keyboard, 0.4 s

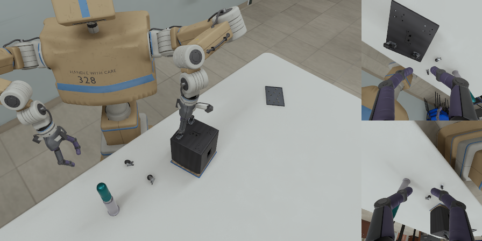R -415 837 538, 30 95 -11, 11 8 99, 39, tips 0 -28 146, 0 27 146. L -9 749 622, -17 98 9, -12 8 -99, 37, tips 0 27 146, 0 -27 147. Base. Camera 1038, -1 76 65, 100 2 0

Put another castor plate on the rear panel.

R> d74 f49 w3 k1 e6 l9 z2 L> a4 r17 s13 k4 q11 l9 x1
